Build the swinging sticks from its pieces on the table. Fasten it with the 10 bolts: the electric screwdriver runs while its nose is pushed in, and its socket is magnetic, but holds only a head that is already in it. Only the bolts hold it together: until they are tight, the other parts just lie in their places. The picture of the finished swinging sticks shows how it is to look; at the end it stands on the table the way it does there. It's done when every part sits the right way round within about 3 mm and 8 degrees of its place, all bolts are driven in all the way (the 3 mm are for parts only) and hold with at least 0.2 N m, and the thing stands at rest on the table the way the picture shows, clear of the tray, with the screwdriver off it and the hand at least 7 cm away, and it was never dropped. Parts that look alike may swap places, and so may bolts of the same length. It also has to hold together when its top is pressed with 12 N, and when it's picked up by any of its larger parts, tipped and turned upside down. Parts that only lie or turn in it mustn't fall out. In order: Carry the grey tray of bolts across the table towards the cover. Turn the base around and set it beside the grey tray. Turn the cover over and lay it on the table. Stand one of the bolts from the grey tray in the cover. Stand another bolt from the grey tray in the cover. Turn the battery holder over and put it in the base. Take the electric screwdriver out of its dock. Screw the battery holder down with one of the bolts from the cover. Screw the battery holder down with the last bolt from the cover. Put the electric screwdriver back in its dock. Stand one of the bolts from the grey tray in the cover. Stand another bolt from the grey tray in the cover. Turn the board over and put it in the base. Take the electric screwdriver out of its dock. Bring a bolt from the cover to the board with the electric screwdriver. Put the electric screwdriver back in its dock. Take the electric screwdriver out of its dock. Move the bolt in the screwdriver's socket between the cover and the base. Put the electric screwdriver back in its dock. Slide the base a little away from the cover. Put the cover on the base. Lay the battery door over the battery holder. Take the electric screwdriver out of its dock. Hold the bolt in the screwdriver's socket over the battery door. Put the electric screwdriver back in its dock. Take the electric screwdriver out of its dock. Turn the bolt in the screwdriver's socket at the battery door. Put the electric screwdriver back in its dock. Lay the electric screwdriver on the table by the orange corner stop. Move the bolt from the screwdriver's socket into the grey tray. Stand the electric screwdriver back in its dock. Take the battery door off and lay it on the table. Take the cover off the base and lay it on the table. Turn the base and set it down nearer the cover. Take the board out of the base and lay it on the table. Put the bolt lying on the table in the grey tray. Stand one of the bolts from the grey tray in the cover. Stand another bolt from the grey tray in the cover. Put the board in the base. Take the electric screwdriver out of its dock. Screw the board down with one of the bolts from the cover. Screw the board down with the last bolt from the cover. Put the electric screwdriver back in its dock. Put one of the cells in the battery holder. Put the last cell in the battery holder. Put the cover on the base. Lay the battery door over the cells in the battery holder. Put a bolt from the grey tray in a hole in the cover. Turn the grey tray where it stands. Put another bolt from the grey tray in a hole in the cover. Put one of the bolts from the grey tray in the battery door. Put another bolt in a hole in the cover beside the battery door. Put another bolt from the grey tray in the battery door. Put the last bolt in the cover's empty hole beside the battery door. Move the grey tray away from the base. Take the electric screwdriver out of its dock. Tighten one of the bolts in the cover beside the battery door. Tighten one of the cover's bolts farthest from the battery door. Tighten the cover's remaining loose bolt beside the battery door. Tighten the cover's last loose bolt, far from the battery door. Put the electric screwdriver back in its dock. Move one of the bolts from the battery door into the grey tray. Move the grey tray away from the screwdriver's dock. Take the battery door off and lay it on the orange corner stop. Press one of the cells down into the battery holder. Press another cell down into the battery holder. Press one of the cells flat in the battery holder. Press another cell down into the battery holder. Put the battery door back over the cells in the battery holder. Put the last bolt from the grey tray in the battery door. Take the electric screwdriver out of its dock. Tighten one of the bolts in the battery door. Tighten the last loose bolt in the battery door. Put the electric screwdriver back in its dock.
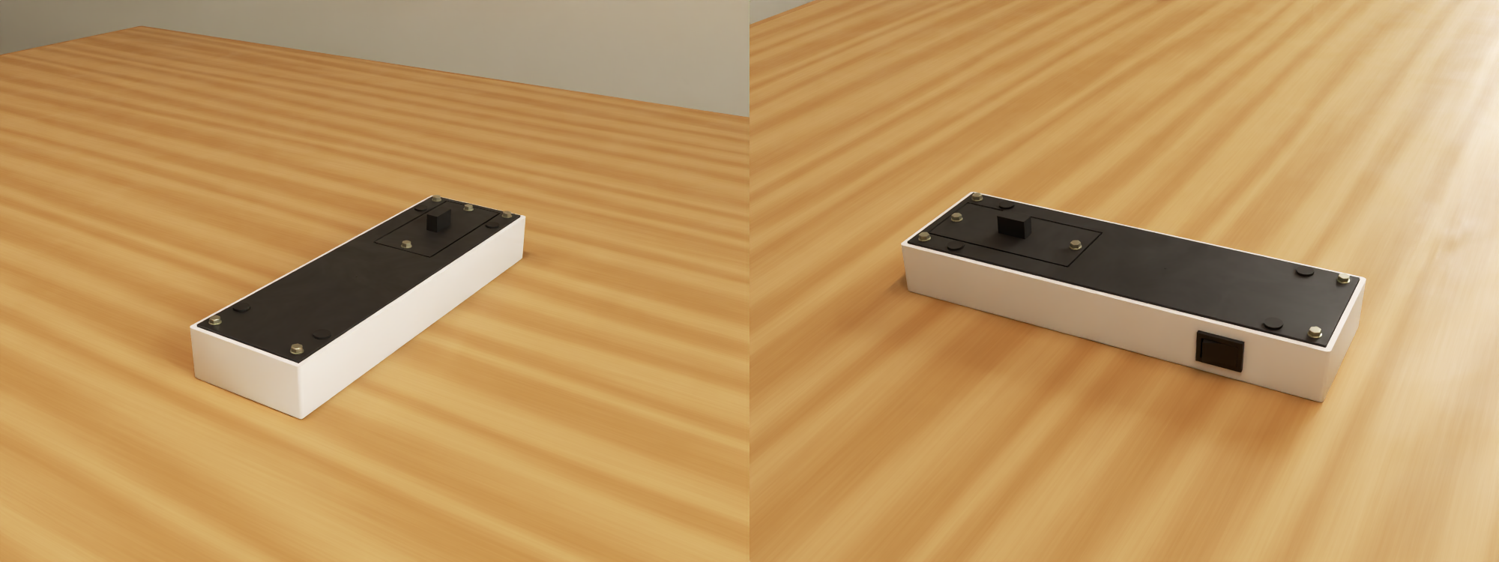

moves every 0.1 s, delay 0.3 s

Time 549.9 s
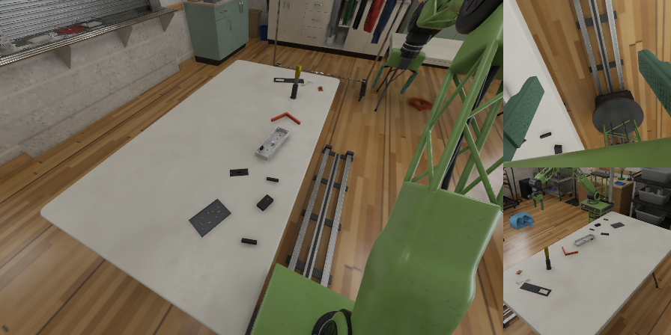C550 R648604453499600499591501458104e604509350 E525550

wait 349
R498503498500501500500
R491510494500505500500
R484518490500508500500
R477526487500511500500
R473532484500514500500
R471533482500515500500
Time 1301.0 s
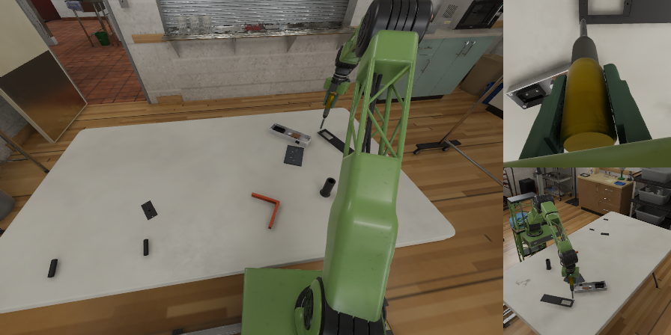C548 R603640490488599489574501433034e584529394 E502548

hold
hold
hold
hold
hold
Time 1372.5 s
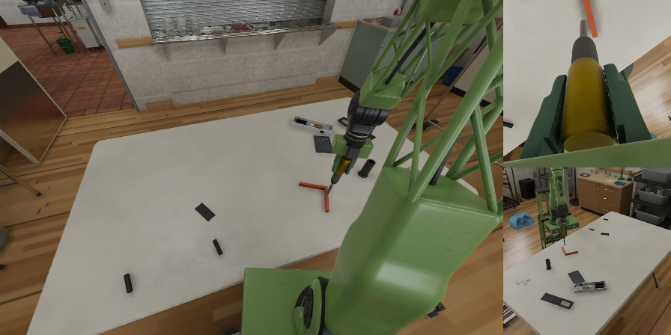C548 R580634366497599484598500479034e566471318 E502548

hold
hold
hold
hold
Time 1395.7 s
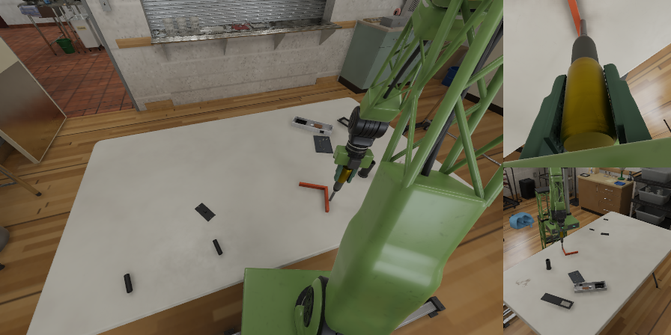C548 R585645365498599484598498481034e571476329 E502548

hold
hold
hold
hold
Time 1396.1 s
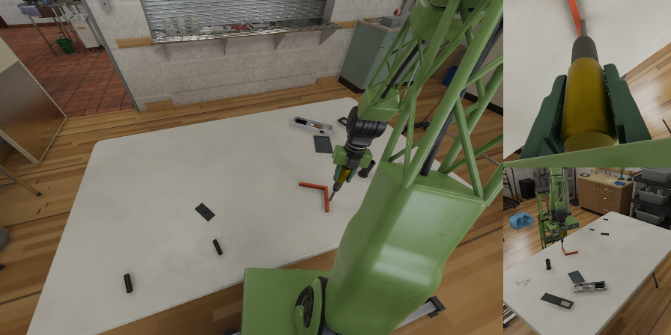C548 R584645364500599484598497481034e570476329 E502548

hold
hold
hold
hold
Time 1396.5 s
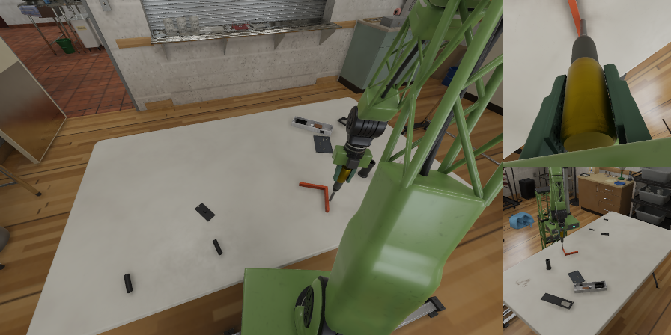C548 R584645364500599483598497481034e570476329 E502548

hold
hold
hold
hold
hold
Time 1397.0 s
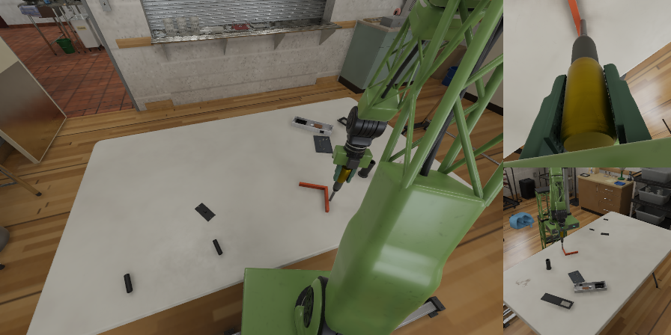C548 R584645364500599483598497481034e570476329 E502548

hold
hold
hold
hold
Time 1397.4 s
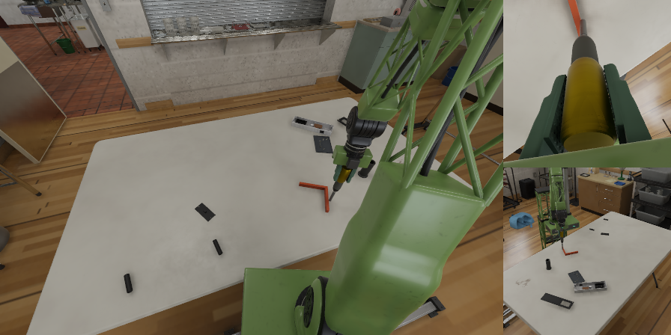C548 R584645364500599483598497481034e570476329 E502548

hold
hold
hold
hold
hold
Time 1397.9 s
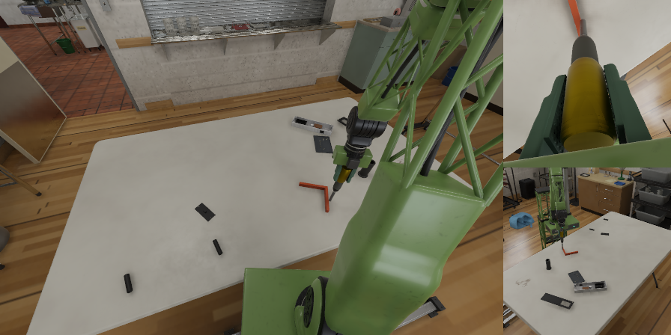C548 R584645364499599483598497481034e570476329 E502548

hold
hold
hold
hold
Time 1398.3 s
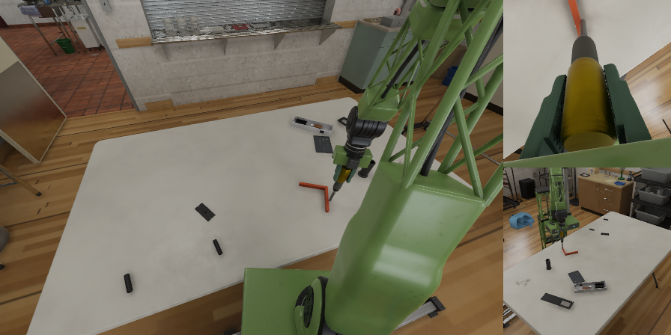C548 R584645364500599484598497481034e570476329 E502548

hold
hold
hold
hold
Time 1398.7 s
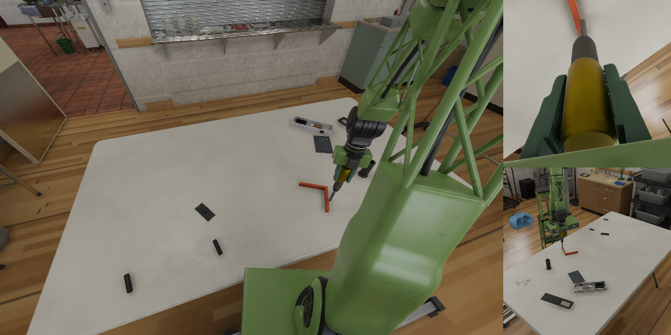C548 R584645364500599483598497481034e570476329 E502548

hold
hold
hold
hold
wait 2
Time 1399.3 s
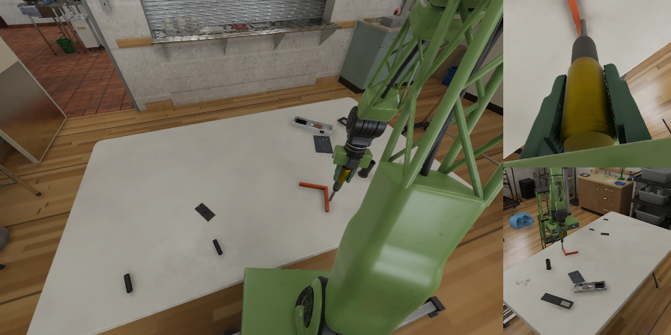C548 R584645364500599484598497481034e570476329 E502548

hold
hold
hold
hold
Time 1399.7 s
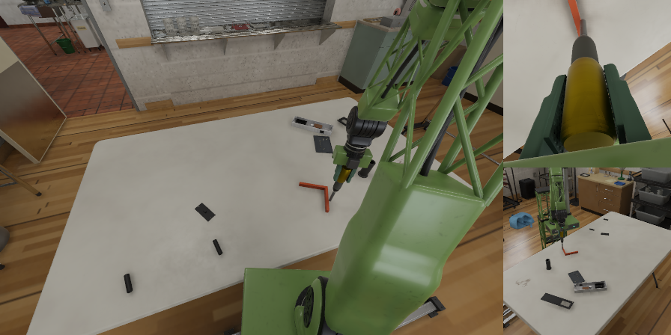C548 R584645364500599483598497481034e570476329 E502548

hold
hold
hold
hold
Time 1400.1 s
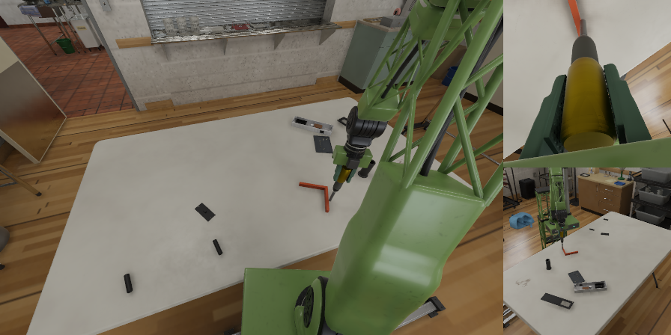C548 R584645364500599484598497481034e570476329 E502548

hold
hold
R497499500
R496499501
R496500501
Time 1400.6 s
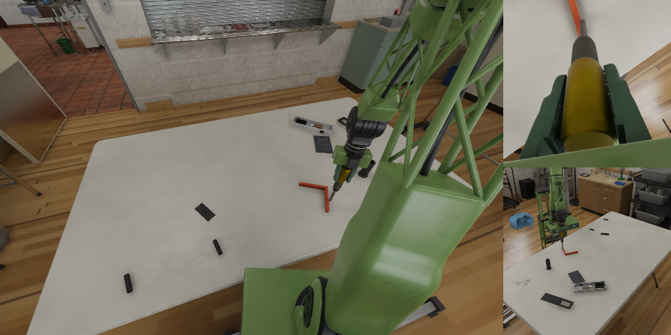C548 R584645364500599483598497481034e570476329 E502548

R496500500
hold
R496499498
R497499498
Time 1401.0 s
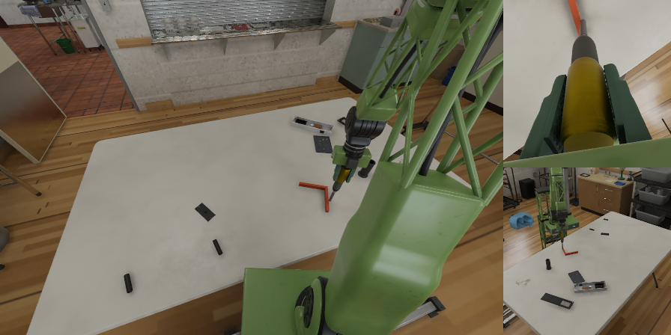C548 R584645365500599483598496481034e570476329 E502548

R497499498
R498499500
R498500502
R498500504
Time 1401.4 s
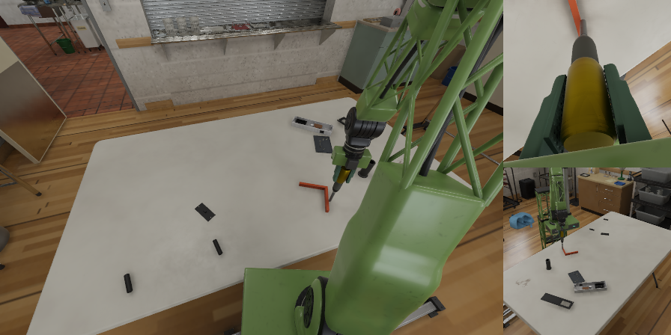C548 R584645364501599484598496481035e569476328 E502548

R498500505
R498499505
hold
hold
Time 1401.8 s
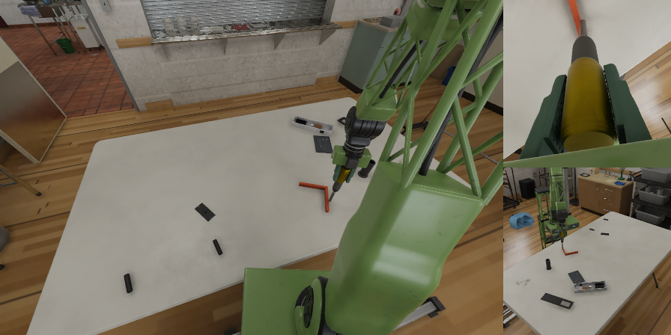C548 R584645365500598483598496481034e570476329 E502548

R497499499
R496499498
R496499497
hold
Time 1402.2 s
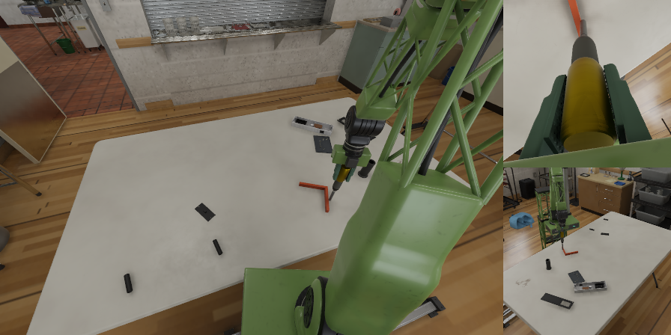C548 R584645366500599483598496481034e570476330 E502548

hold
hold
hold
hold
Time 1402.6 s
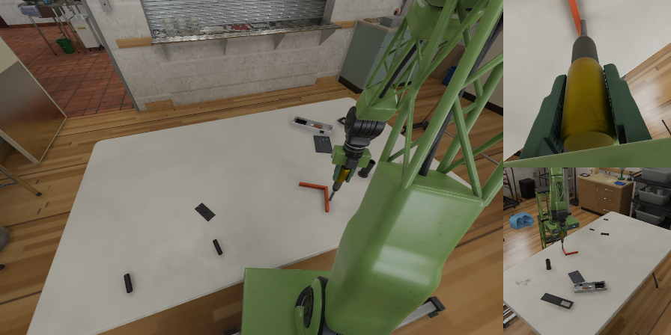C548 R584645365501599484598496481034e569476329 E502548

hold
hold
hold
hold
hold
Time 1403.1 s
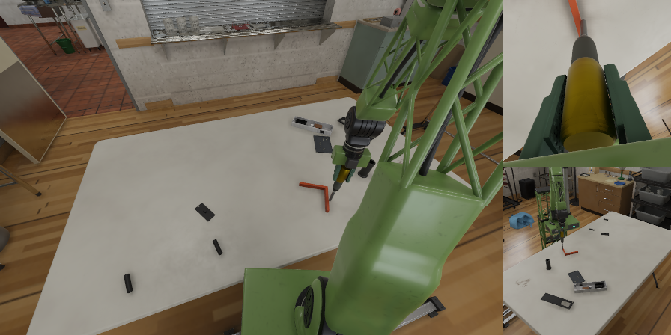C548 R584645365501599483598496481035e570476329 E502548

hold
hold
hold
hold
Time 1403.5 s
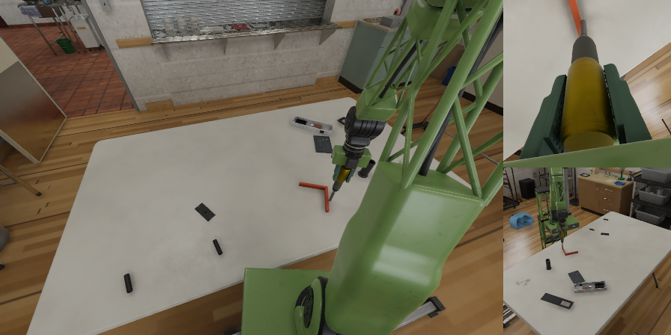C548 R584645365501599483598496481035e570476329 E502548

hold
hold
hold
hold
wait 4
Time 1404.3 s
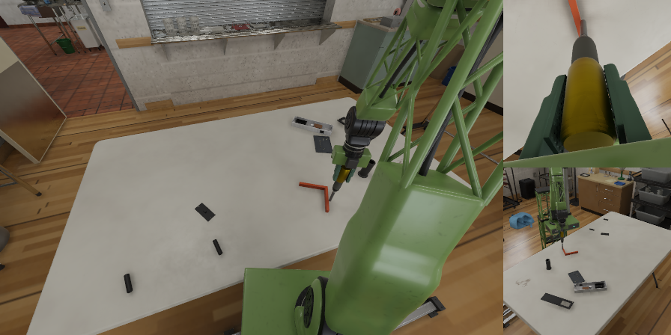C548 R584645365501599483598496481035e570476329 E502548

hold
hold
hold
hold
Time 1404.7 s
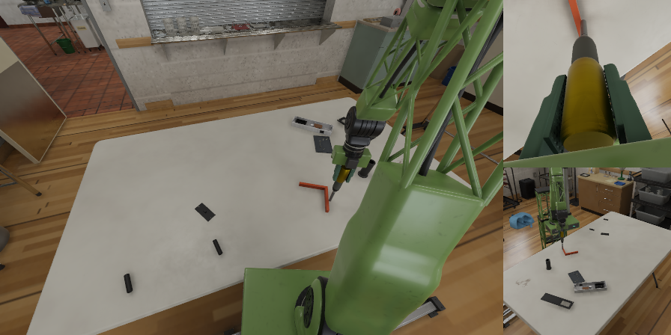C548 R584645365501599483598496481035e570476329 E502548

R499499500
R500499500
R501499500
R501499500
R501499499
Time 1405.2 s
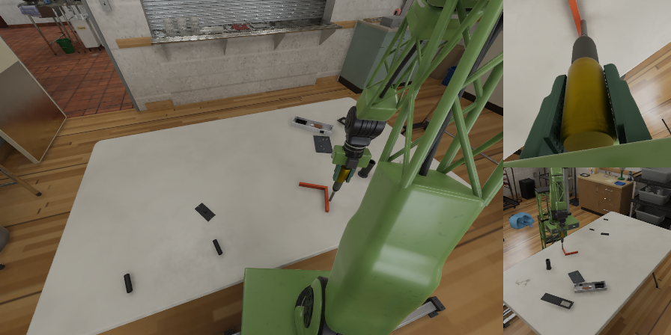C548 R584645365500599483598497481035e570476329 E502548

R502499499
R503499500
R504499500
R504499499
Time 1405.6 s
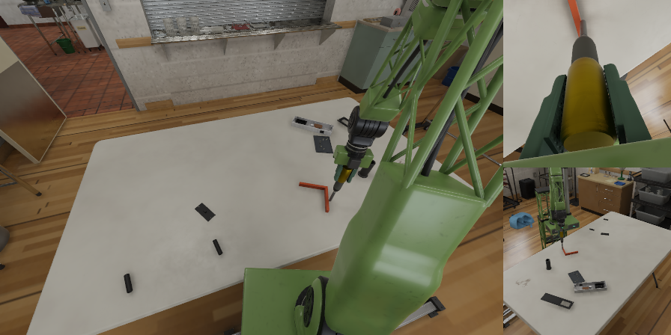C548 R585645364498599484598499481034e571476328 E502548

hold
R501499499
hold
hold
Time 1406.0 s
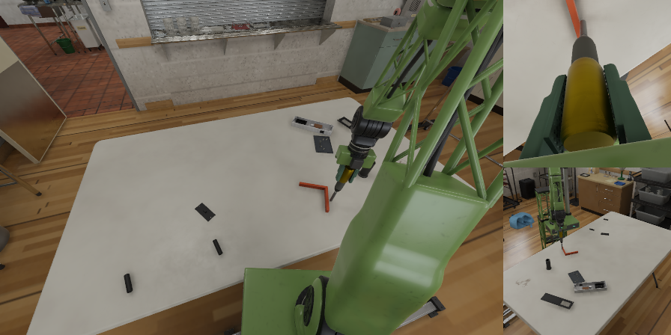C548 R586645364497599484598500481034e573476328 E502548

R500500500
hold
hold
hold
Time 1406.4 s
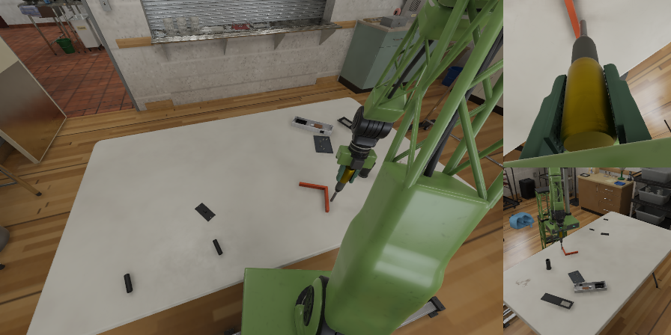C548 R587645364497599484598500481034e573476328 E502548

hold
hold
hold
hold
hold
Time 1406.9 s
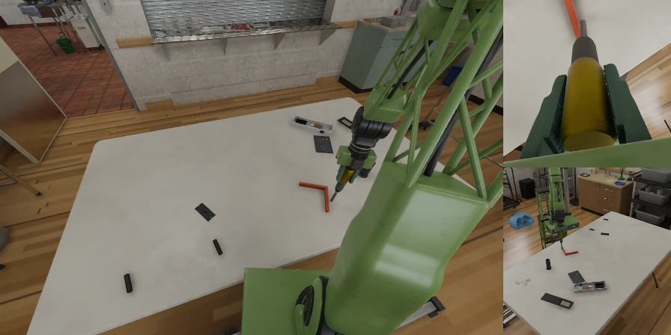C548 R587645364497599484598500481034e573476328 E502548

hold
hold
hold
hold
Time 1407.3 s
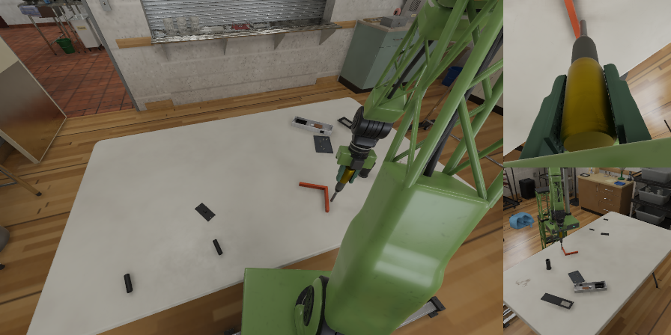C548 R587645364497599484598500481034e573476328 E502548

hold
hold
hold
hold
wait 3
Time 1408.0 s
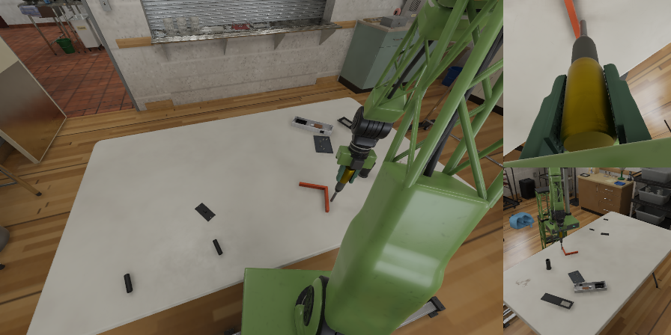C548 R587645364497599484598500481034e573476328 E502548

hold
hold
hold
hold
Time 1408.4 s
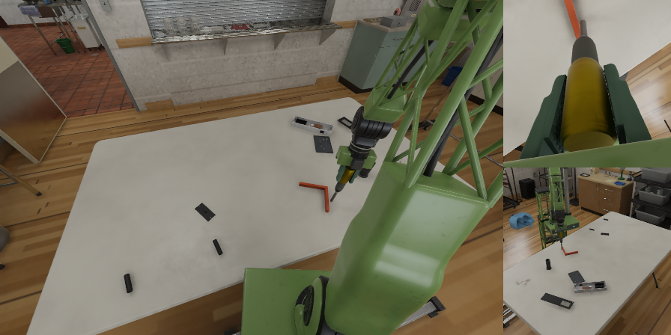C548 R587645364497599484598500481034e573476328 E502548

hold
hold
hold
hold
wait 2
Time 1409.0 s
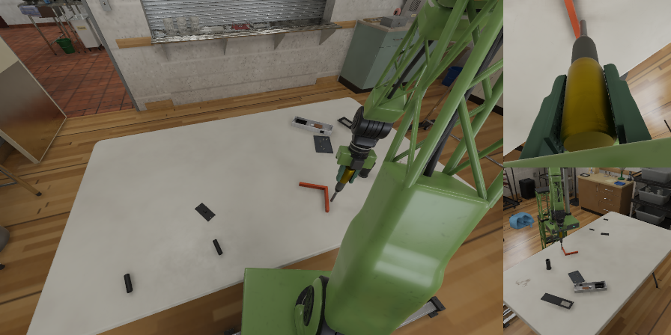C548 R587645364497599484598500481034e573476328 E502548

hold
hold
hold
hold
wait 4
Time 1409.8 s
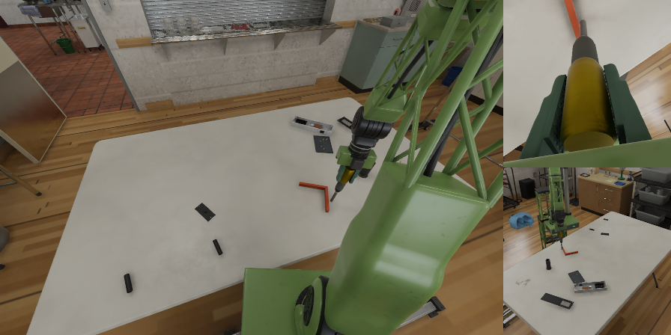C548 R587645364497599484598500481034e573476328 E502548

hold
hold
hold
hold
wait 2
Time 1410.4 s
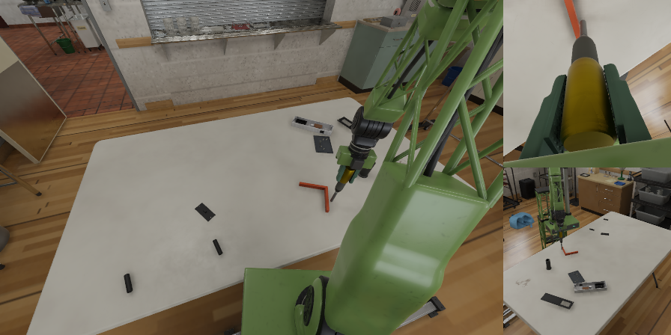C548 R587645364497599484598500481034e573476328 E502548

hold
hold
hold
hold
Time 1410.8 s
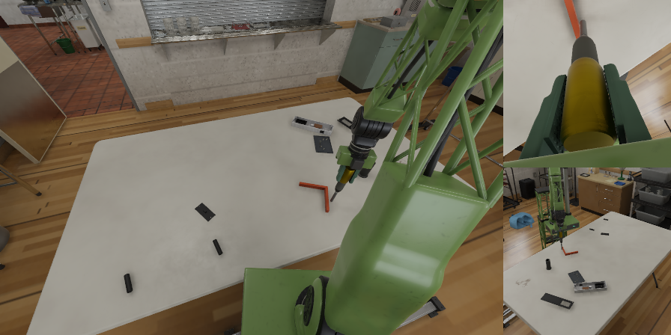C548 R587645364497599484598500481034e573476328 E502548

hold
hold
hold
hold
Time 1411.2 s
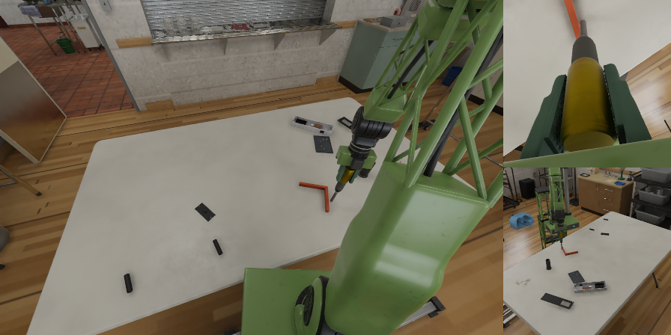C548 R587645364497599484598500481034e573476328 E502548

hold
hold
hold
hold
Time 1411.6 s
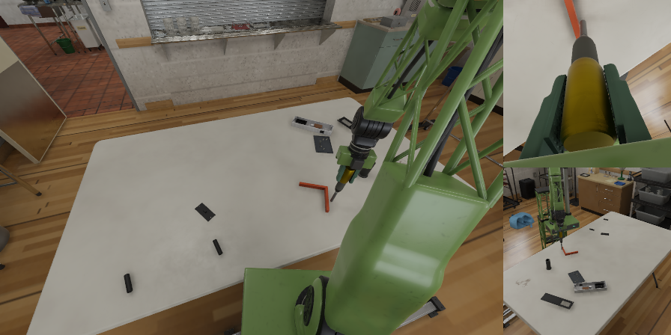C548 R587645364497599484598500481034e573476328 E502548

hold
hold
hold
hold
